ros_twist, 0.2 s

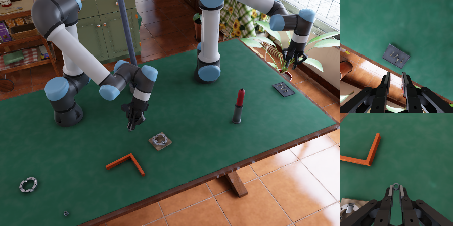R 336 -135 840, 19 -48 -85, -93 -36 0, 12. L 362 767 938, 0 0 -100, -86 -50 0, 26. Camera 1264 -282 1825, -66 25 -71, 38 92 -4

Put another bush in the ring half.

right_twist: {linear: {x: 0.047, y: 0.040, z: 0.024}, angular: {x: 0.66, y: 0.24, z: -0.03}}
right_gripper: {position: 0.007}
left_twist: {linear: {x: 0.000, y: -0.001, z: 0.000}, angular: {x: 0.00, y: 0.00, z: 0.00}}
left_gripper: {position: 0.026}
